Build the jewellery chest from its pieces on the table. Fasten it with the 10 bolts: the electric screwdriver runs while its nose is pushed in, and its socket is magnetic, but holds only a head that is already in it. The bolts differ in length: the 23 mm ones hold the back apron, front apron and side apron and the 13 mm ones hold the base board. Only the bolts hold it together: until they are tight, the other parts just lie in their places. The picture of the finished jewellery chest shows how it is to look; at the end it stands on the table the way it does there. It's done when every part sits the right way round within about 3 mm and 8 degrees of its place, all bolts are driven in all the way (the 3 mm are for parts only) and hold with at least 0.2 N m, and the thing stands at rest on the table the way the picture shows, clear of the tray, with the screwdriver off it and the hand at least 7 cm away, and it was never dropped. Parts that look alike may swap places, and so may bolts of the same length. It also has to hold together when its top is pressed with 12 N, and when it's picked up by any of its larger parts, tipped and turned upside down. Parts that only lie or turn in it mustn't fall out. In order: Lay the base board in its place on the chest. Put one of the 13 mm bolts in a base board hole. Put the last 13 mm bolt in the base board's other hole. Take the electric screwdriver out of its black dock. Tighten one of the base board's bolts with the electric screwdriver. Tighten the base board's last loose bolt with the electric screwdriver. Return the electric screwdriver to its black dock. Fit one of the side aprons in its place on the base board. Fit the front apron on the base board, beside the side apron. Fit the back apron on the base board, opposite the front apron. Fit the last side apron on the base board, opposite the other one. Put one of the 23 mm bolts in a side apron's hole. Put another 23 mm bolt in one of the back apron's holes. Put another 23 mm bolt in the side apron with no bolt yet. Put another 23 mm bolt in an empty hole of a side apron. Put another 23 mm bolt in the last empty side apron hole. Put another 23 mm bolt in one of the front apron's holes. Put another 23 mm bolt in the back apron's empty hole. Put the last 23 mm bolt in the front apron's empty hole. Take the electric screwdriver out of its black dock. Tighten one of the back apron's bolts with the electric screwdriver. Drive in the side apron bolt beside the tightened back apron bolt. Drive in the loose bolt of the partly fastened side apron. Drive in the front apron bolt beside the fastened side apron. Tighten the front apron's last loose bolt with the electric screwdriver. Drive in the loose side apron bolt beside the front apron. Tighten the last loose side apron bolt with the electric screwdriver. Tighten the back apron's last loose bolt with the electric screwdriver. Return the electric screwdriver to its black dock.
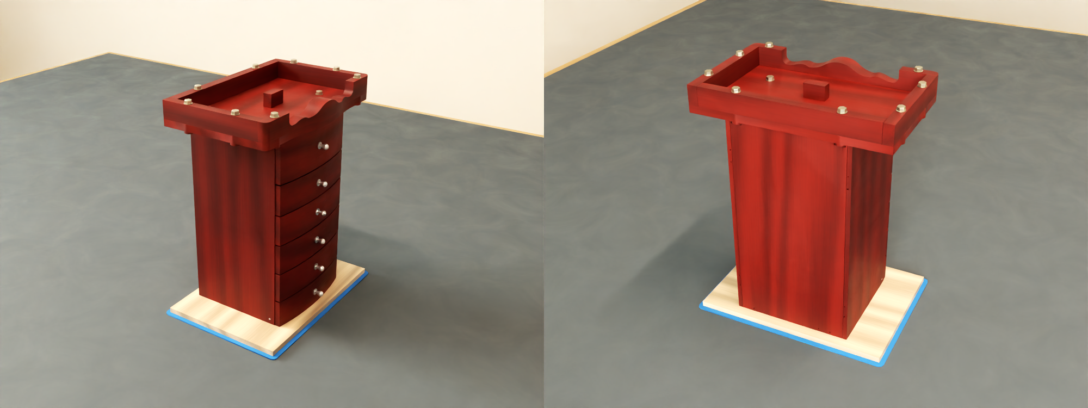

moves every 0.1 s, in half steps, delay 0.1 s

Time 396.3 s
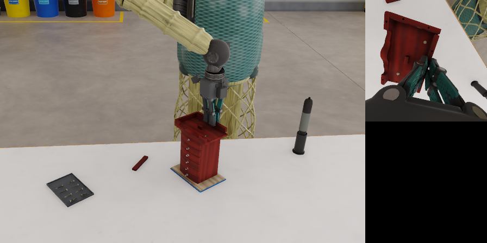C529 R529660545501600500578499562008e430550587

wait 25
R500500502
R499502504
hold
R500502502
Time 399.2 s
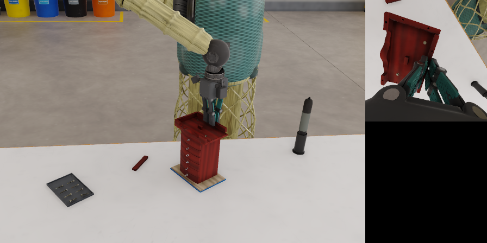C529 R529660545501600500578499562008e430550588

hold
R500502500
R500502500
R500504502
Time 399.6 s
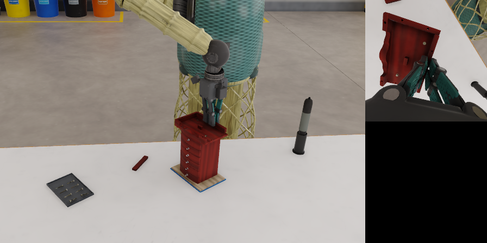C529 R529661545501600500578499562008e430550587

hold
R500502500
R500504500
hold
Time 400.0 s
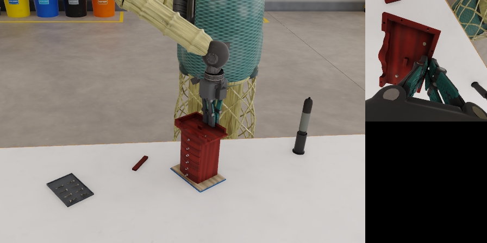C529 R529662545500600500578499562008e430550587

hold
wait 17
R502502500498498500514
R502502500498498500510
R500500500500500500500
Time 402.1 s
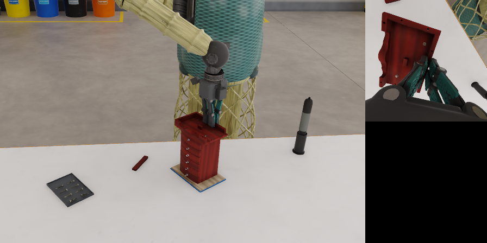C529 R529662545500600500578500563012e430550587

hold
hold
hold
hold
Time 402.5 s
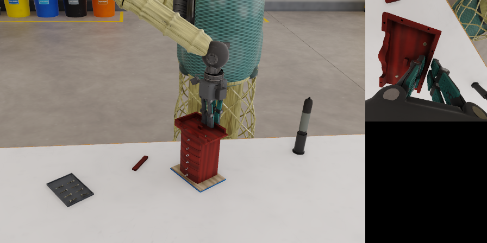C529 R529662545500600500578500563018e430550587

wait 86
R502496502
R500482502e497498505
R498468500500504500500
R491460495500516500500
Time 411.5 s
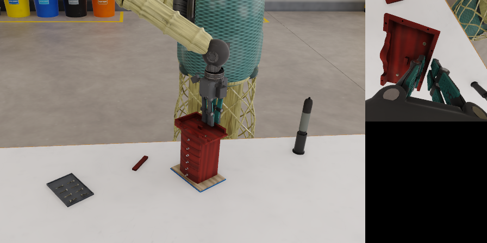C529 R529659545500600500578500563018e429550588

R485460493500528500510
R480472491500534500500
R478486490500536502500e490490512
R480494491500538502500
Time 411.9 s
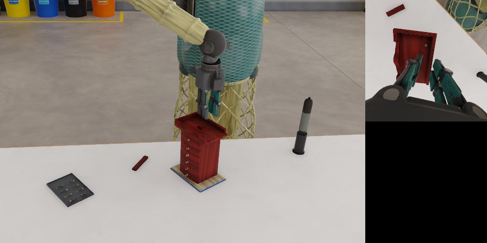C529 R525652544500600500589500545027e427545592

R480498491500538500500
R481496493500538500500
R483496493500538500500
R482498491500536500500e493494507
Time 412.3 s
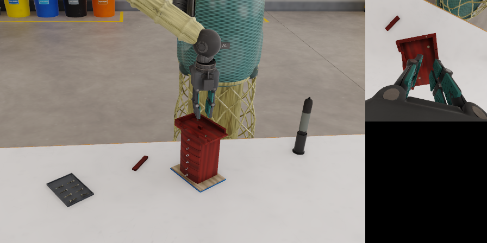C529 R521652542500600500598500517028e426543594

R482500491500536500500
R481498493500538500500
R483496493500538500500
R483498493500538500500e495494509
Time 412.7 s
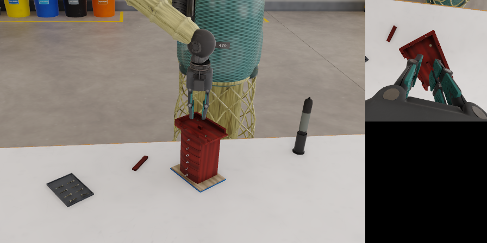C529 R517651540500600500599500489028e424541596

R482500491500538502500
R480500491500536502500
R481498493500536500500
R483498495500538500500e493494509
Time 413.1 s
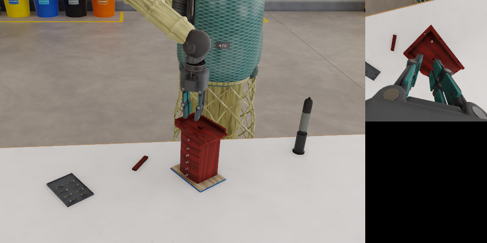C529 R512651538500600500593500462028e424539598

R483498493500538500500
R480500491500538500500
R480500491500538500500
R483498493500538500500
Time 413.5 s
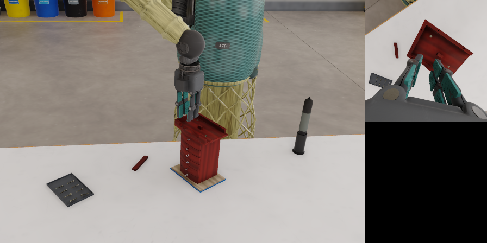C529 R508651537500600500578500437028e423538600

R483498493500536500500
R482500491500536502500e499492506
R480502491500538502500
R481500493500538500500
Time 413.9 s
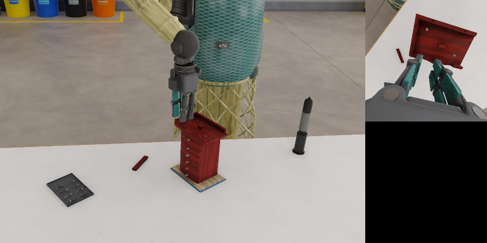C529 R504651535500600500557500418028e423535601

R483498493500538500500
R483500493500538500500
R482502491498536500500e501494504
R480504491500536502500
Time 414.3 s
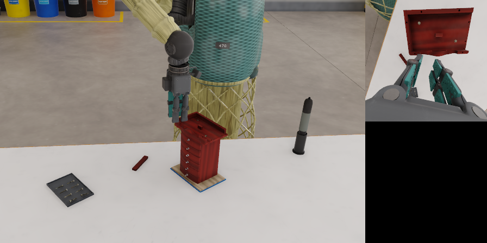C529 R500651533500600500531500405028e424533603

R480504491500538500500
R483504493500538500500
R483504495500538500500
R485506493500536500500e504494501
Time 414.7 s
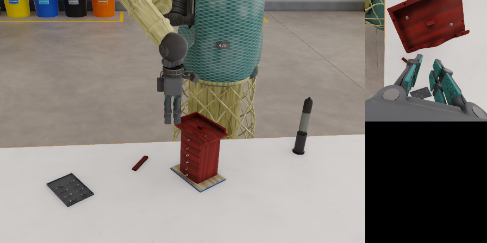C529 R496652531500600500504500400028e424531604

R483510493500538500500
R483510495500538502500
R485510494500538502500e508494501
R487510494500536500500
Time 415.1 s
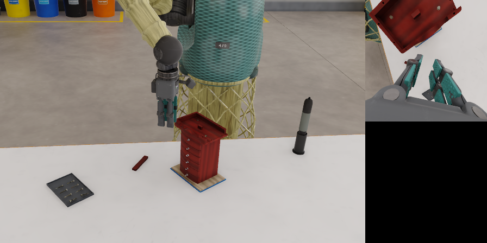C529 R492654530500600500475500403028e426529604

R485512493500536500500
R485512492500538500500
R489514494498538500500
R489514496498538500500
